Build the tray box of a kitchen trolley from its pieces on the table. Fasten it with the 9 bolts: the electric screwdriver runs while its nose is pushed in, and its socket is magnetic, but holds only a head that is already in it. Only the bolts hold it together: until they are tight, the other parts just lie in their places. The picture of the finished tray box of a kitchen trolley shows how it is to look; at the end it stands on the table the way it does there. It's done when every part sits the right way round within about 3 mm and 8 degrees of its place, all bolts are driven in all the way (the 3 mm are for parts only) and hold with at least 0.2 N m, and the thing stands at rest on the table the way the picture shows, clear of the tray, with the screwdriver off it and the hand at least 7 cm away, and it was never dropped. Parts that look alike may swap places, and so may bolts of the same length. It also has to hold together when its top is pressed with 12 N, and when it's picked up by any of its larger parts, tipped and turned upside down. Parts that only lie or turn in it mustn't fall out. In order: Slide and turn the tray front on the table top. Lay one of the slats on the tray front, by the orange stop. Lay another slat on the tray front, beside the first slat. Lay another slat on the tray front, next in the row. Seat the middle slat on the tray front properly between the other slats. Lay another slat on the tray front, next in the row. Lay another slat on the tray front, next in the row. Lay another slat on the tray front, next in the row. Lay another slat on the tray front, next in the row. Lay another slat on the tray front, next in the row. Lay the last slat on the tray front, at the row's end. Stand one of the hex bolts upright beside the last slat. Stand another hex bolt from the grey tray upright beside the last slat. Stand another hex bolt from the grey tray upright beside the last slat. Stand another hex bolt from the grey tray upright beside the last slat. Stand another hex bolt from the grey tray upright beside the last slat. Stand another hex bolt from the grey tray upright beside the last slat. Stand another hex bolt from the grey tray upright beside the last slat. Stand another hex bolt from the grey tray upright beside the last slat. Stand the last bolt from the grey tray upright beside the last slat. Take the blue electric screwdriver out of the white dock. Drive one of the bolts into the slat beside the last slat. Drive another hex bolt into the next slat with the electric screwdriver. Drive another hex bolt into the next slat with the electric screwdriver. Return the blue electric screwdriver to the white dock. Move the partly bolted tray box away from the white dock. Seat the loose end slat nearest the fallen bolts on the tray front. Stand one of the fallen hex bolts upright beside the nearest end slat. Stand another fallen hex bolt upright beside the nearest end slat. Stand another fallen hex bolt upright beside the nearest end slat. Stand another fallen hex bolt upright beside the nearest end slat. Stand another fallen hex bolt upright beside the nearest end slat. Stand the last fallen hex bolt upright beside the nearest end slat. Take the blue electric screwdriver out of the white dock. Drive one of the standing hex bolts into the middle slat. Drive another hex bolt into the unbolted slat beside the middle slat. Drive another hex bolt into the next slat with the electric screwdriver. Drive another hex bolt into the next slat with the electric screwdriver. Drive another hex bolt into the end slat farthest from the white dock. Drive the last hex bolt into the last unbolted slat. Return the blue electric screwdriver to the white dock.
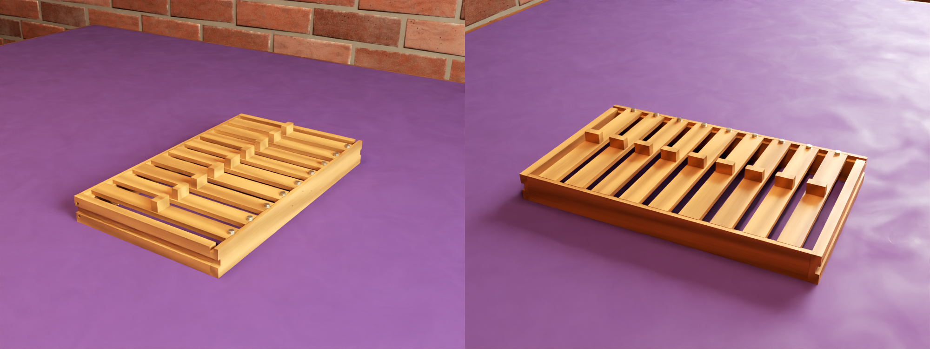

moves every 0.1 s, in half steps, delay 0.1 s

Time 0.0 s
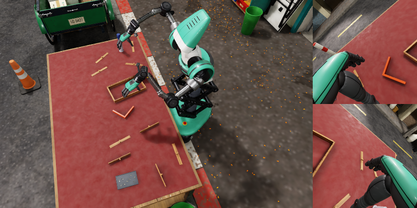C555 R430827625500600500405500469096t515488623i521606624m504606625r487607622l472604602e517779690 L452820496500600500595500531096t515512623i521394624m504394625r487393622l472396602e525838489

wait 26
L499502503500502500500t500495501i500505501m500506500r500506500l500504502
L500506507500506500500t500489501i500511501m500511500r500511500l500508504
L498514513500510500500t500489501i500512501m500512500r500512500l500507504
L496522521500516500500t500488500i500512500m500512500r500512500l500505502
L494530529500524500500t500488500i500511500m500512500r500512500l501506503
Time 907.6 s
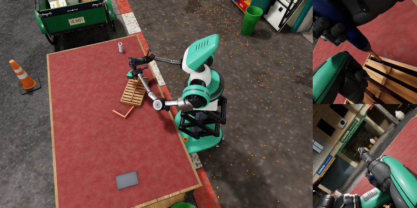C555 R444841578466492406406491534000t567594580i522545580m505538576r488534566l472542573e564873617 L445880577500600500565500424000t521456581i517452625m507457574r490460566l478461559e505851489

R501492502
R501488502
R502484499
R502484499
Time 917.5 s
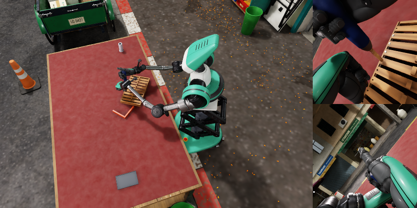C555 R425839546466491406407491535000t567594580i522545580m505538576r488534566l472542573e544868602 L424880545500600500565500424000t521456581i517452625m507457574r490460566l478461559e501849473

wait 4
R500496500
R500494500
R500490500
R502486499
R502482499e495490512
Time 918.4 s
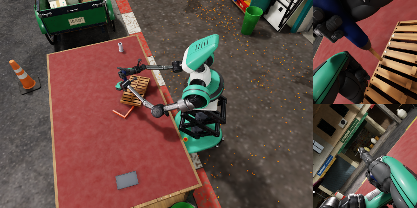C555 R425838547466491406407491535000t567594580i522545580m505538576r488534566l472542573e543867603 L424880545500600500565500424000t521456581i517452625m507457574r490460566l478461559e501849473

R502480499
R501478502
R500484500
R500492500
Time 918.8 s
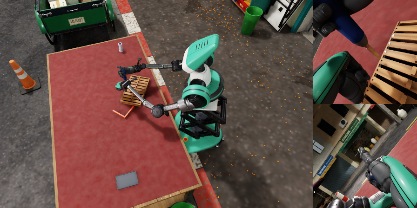C555 R425834546466491406407491535000t567594580i522545580m505538576r488534566l472542573e543866604 L424880545500600500565500424000t521456581i517452625m507457574r490460566l478461559e501849473

R502498499
hold
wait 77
R500488500 L501496495
R500468500 L505492488500498500500
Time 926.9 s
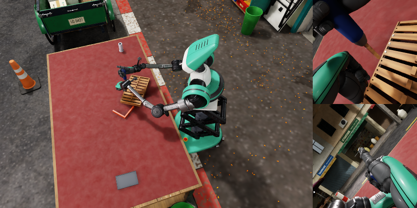C555 R425834546466491406407491535000t567594580i522545580m505538576r488534566l472542573e542866604 L424880545500600500565500424000t521456581i517452625m507457574r490460566l478461559e501849473

R502444499 L508482474500496500500
R504426500500498500500 L512470456500494500500
R503424501 L516460440500492500500
R502436499 L520454426500490500500
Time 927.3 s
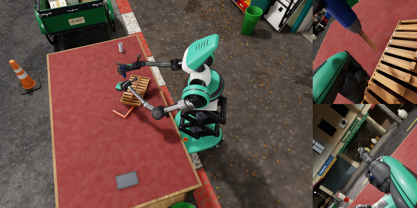C555 R425824546467490406406491534000t567594580i522545580m505538576r488534566l472542573e540863605 L426876540500600500567500425000t521456581i517452625m507457574r490460566l478461559e502850468

R502456499 L522450418499488498500
L522446414499488498500
R500494500 L523446415499488498500
L521446416499488498500
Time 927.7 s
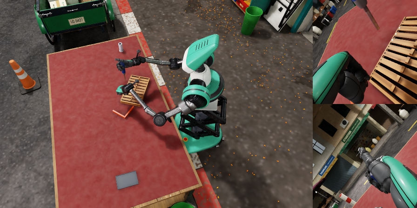C555 R426814546467490406406491534000t567594580i522545580m505538576r488534566l472542573e537860605 L430866523500600500573500431000t521456581i517452625m507457574r490460566l478461559e505850454

L521446416501488497500
L521446416500488500500e517480442
L522446418500490500500
L522446418499490498500
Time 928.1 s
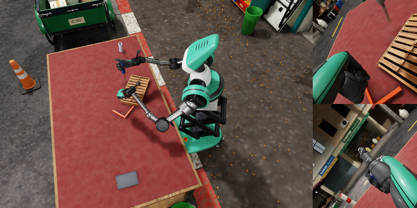C555 R425814546467490406406491534000t567594580i522545580m505538576r488534566l472542573e537860604 L434855505499600500579501438000t521456581i517452625m507457574r490460566l478461559e509848441

L522446418501488497500
L519446417499488498500
L519446417499488498500
L520446419499488498500
